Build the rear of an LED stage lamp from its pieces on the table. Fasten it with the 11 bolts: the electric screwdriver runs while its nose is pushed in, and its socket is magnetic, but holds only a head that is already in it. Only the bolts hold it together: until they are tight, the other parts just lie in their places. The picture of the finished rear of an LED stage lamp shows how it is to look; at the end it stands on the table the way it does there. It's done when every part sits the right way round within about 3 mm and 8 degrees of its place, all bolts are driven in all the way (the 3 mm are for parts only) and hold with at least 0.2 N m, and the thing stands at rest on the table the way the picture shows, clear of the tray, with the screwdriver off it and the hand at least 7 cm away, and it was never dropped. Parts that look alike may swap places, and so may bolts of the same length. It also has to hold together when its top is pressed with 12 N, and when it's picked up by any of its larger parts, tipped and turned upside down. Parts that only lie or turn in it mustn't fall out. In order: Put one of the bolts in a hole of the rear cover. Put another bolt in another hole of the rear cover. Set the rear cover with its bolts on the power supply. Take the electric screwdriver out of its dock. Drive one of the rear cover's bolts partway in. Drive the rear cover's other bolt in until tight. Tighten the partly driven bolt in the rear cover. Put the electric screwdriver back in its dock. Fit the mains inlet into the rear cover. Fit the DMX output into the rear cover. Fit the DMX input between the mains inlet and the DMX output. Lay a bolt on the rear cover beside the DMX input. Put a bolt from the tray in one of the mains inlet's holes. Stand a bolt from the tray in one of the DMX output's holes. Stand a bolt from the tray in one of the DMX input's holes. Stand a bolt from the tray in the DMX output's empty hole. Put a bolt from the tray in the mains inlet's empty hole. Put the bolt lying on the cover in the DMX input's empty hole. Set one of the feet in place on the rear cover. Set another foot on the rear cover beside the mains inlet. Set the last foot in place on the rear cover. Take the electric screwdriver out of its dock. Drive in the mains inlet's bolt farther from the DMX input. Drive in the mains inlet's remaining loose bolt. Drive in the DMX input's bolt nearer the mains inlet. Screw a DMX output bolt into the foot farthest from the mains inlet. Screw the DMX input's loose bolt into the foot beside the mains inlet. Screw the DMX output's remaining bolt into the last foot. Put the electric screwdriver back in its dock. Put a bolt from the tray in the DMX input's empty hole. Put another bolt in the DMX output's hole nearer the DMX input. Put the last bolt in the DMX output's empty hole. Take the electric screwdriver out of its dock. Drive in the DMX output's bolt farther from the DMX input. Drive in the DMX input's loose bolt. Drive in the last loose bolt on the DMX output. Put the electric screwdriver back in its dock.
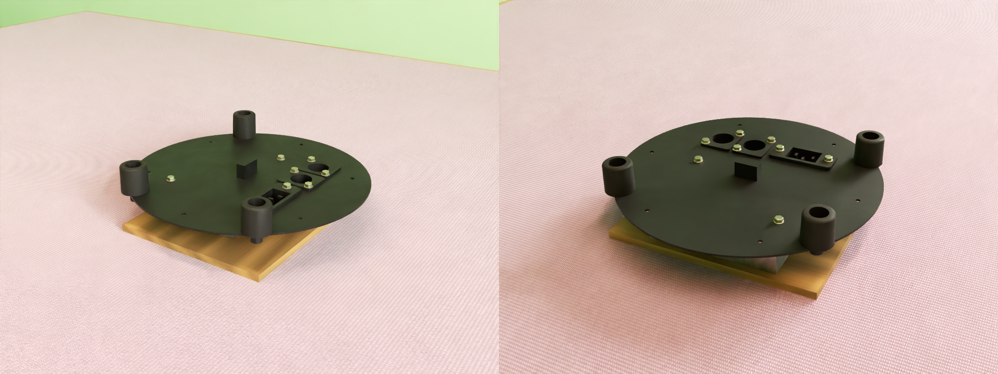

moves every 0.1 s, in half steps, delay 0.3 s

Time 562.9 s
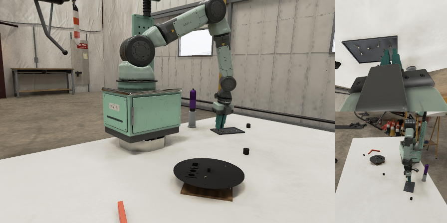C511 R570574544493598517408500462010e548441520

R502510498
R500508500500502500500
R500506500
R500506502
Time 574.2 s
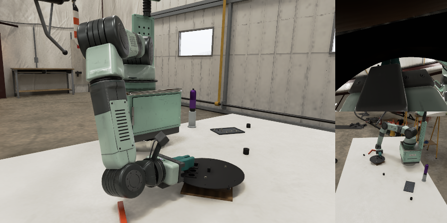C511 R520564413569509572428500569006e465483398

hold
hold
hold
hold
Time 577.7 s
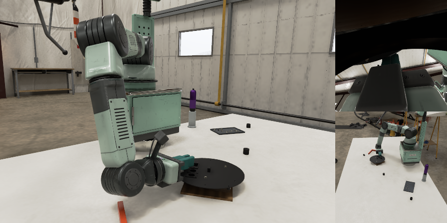C511 R520564413570510571429501570006e464483398

R500508500500500502500
R500500500500500500500
R500500500498500500500
hold
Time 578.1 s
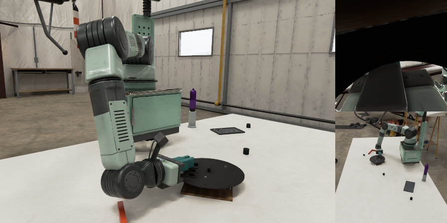C511 R520564413570508571429501570006e464484398

hold
hold
hold
hold
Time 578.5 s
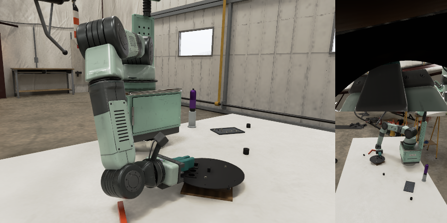C511 R520564412570509571429501570006e464483398

R500498502
R500496502500500502500
R498494502
R498494502
R500498502
R500504500
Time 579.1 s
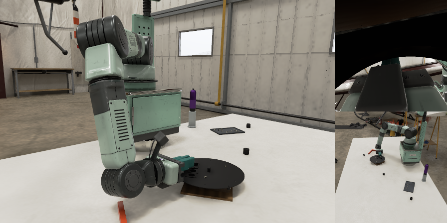C511 R520563413570510571429500570006e464482398

R500506500
R500506498
R500506498
R498506500
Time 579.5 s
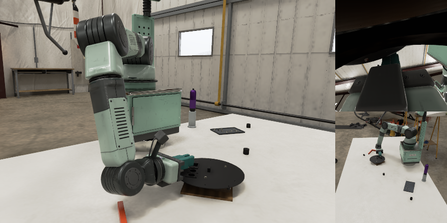C511 R520564413570510571429500570006e464482398

R498508500
R500500500500500500500
hold
hold
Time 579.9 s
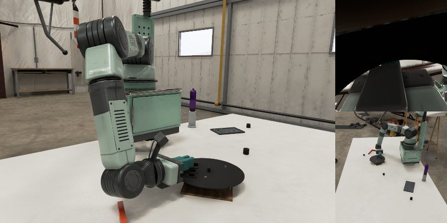C511 R520564413570509571429500570006e464483398

hold
hold
hold
hold
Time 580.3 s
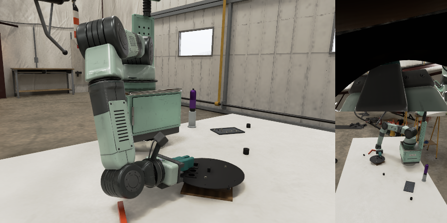C511 R520564413570509571429500570006e464483398

hold
R500498502
R502496502
R502496502
R502496502498500502500
hold
R500502500
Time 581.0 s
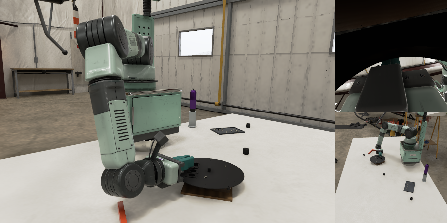C511 R520563413570509571429500570006e464482398

R500506500
R498506500
R498506498
R500506498
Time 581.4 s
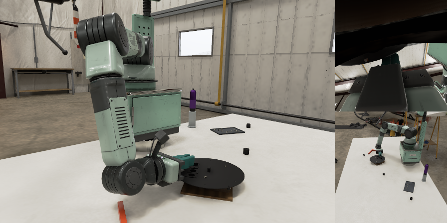C511 R520563413570510571429500570006e464482398

R500508498
R500500500500500500500
hold
hold
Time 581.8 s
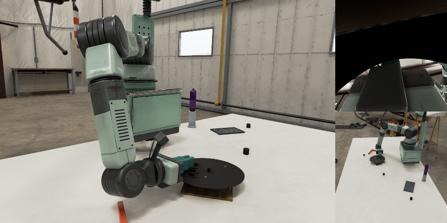C511 R520564413570509571428500570006e464483398

hold
hold
hold
hold
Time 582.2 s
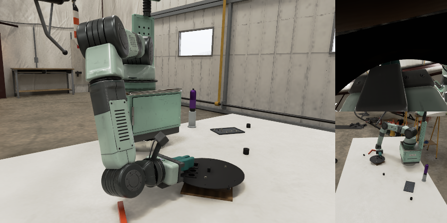C511 R520564413570509571428500570006e464483398

R500498500
R502496500
R502496500
R502496500
R502496500
R502500500
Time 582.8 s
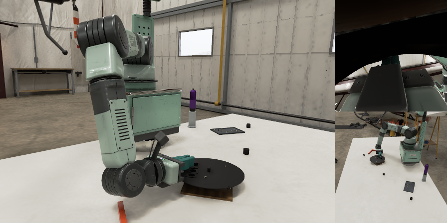C511 R521563413570509571428500570006e464482398

R500506500
R500508500
R500506500
R500506500
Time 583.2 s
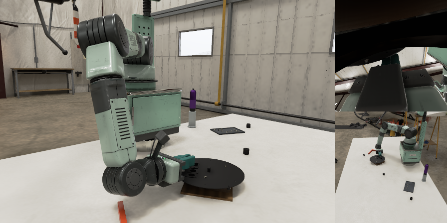C511 R521564413570509571428500570006e465482398

R500508500498502502500
R500500500500500500500
hold
hold
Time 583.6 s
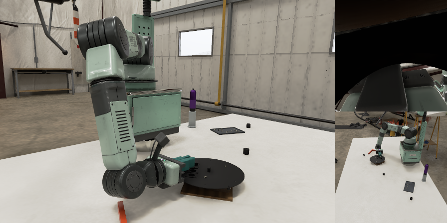C511 R521564413570509571429500570006e465483398

hold
hold
hold
hold
hold
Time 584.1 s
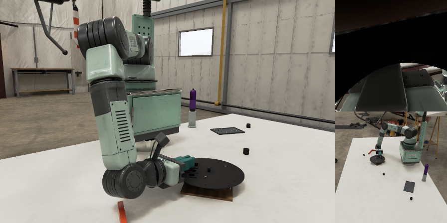C511 R521564413570508571428500570006e465483398

R500498500
R500496498
R502494498498500502500
R502494498
R500498500
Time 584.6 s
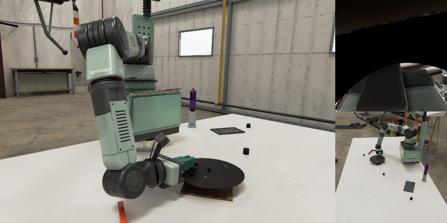C511 R521564413570509571428500570006e465483398

R500504498
R500506498
R500506500
R498508500
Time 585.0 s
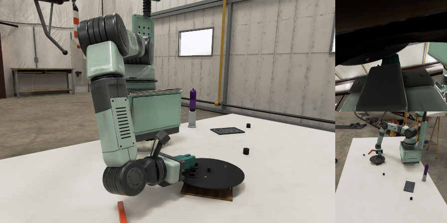C511 R521563413569510571428500570006e465482398

R498508500
R498510500
R500500500
R500500500498500502500
